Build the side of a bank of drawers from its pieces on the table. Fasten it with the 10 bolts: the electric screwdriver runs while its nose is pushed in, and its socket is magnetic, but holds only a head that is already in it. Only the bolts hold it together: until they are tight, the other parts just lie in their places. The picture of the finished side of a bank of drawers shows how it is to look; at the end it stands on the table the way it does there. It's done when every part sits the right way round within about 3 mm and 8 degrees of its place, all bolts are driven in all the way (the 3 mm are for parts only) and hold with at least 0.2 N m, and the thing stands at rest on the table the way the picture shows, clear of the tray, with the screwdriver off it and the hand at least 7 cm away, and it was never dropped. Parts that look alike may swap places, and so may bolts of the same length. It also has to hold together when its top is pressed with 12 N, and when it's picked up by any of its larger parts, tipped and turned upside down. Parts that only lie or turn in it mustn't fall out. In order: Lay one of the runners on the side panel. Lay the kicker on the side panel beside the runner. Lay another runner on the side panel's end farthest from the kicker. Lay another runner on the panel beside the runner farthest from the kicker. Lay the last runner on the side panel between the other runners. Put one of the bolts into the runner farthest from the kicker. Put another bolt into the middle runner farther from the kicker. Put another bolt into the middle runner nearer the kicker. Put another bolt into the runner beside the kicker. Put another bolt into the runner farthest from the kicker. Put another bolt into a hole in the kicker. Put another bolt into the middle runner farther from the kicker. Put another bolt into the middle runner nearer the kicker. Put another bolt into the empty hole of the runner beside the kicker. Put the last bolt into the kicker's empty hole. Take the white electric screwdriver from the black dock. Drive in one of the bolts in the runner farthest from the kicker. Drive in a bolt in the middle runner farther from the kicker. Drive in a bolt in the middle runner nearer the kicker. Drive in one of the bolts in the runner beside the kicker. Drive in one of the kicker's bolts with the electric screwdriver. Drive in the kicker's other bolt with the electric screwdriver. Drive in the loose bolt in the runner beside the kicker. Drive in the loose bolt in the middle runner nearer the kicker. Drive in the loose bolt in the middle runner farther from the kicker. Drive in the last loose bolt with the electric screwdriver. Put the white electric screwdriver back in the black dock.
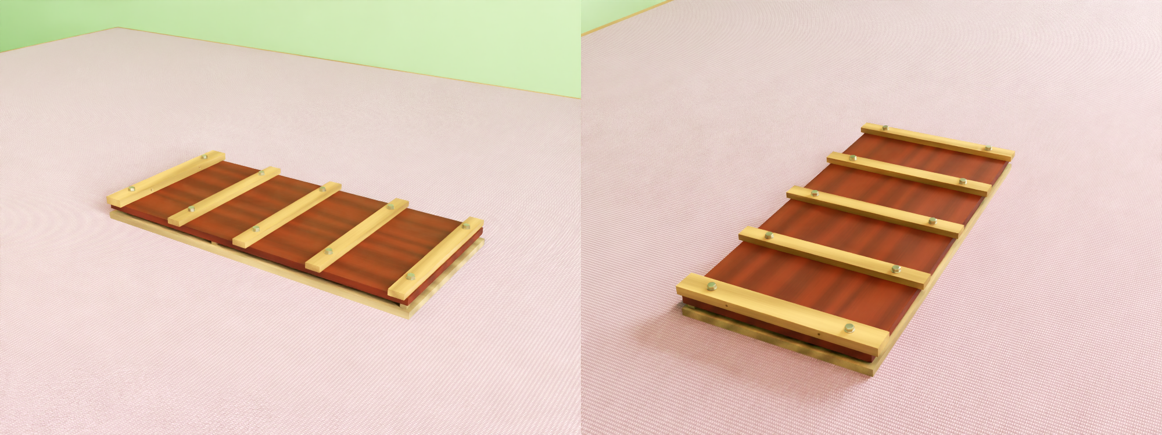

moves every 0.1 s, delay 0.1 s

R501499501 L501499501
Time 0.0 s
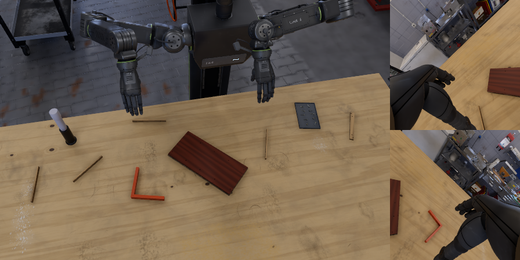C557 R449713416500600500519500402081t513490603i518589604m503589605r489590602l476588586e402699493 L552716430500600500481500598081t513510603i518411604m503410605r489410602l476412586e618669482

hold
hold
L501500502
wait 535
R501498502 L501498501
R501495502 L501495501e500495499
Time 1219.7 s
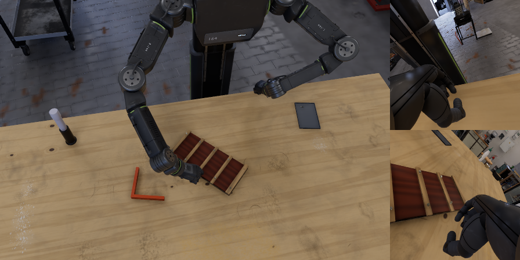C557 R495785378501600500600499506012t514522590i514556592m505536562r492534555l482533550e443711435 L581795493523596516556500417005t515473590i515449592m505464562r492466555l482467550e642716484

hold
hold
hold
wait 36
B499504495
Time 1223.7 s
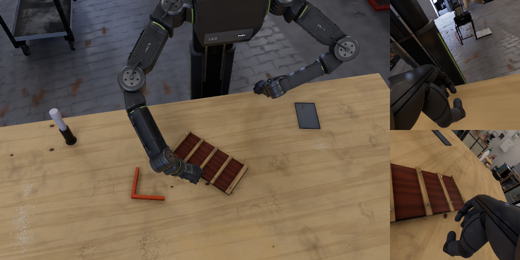C557 R495785378501600500600499506012t514522590i514556592m505536562r492534555l482533550e443711435 L581795493523596516556500417005t515473590i515449592m505464562r492466555l482467550e642716483

B498513482
L501500501 B496526465
B495538450
B494547440
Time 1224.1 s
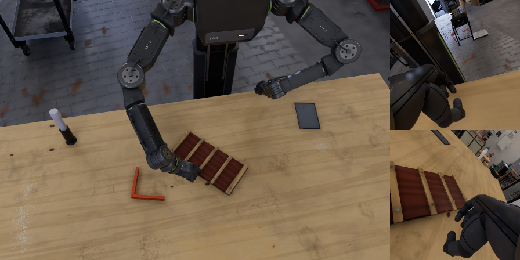C557 R491786381501600500600499501012t514522590i514556592m505536562r492534555l482533550e444711441 L583795492524596515551500414005t515473590i515449592m505464562r492466555l482467550e645715479

B493551434
B493550434
B494546439
B495538450
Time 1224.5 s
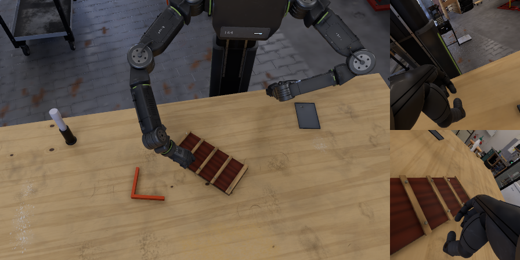C557 R486785396500600500598500482012t514522590i514556592m505536562r492534555l482533550e449711464 L597795488526596510535500406005t515473590i515449592m505464562r492466555l482467550e654716463

B497527465
B498513482
B497507489
B493512481
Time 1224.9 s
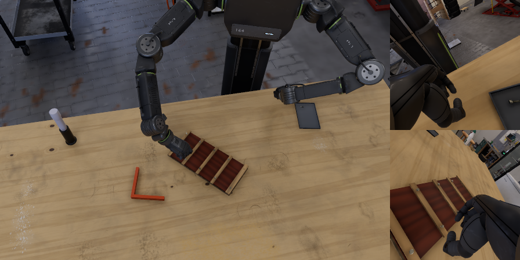C557 R484785405500600500596500472012t514522590i514556592m505536562r492534555l482533550e454711476 L604795483526596507524500403005t515473590i515449592m505464562r492466555l482467550e657716453

B487524464
B482535449
B479542439
B477545434
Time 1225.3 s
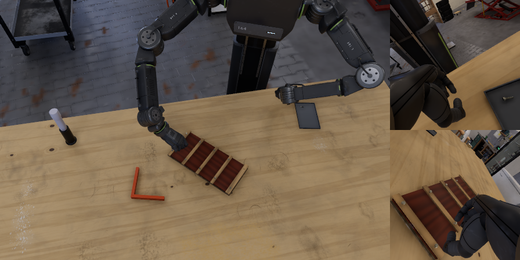C557 R480786416501600500593499462012t514522590i514556592m505536562r492534555l482533550e459711490 L607795483528596504514500401005t515473590i515449592m505464562r492466555l482467550e659715447

B477545434
B479541439
B483534450
B488524465
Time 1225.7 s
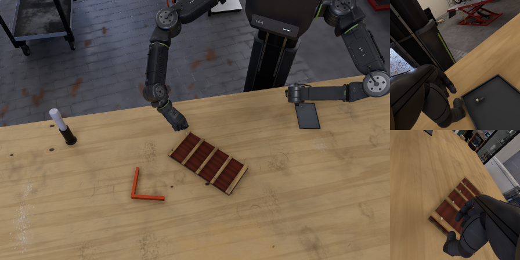C557 R480785440500600499584499445012t514522590i514556592m505536562r492534555l482533550e473711516 L618795481528596499495500400005t515473590i515449592m505464562r492466555l482467550e661716436

B494512482
hold
hold
hold
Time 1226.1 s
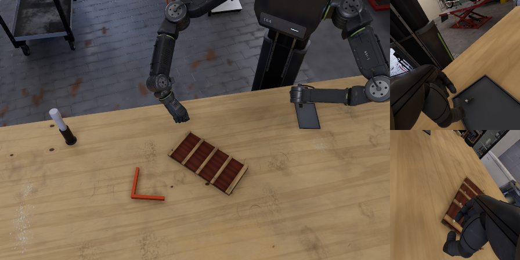C557 R481785447500600499580500440012t514522590i514556592m505536562r492534555l482533550e479711524 L622795479527596497489500401005t515473590i515449592m505464562r492466555l482467550e661716432

hold
hold
hold
hold
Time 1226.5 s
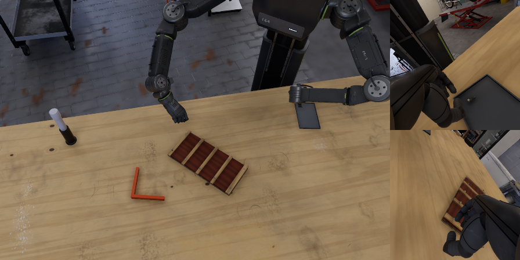C557 R481785448500600499580499440012t514522590i514556592m505536562r492534555l482533550e478711524 L621795479528596497489500401005t515473590i515449592m505464562r492466555l482467550e661716432

hold
hold
hold
hold
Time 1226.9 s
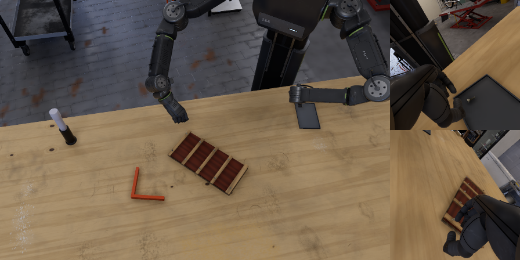C557 R481785447500600499580499440012t514522590i514556592m505536562r492534555l482533550e479711524 L621795479528596497489500401005t515473590i515449592m505464562r492466555l482467550e661716432

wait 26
L501501500
L505504500
L508508499
L511513498
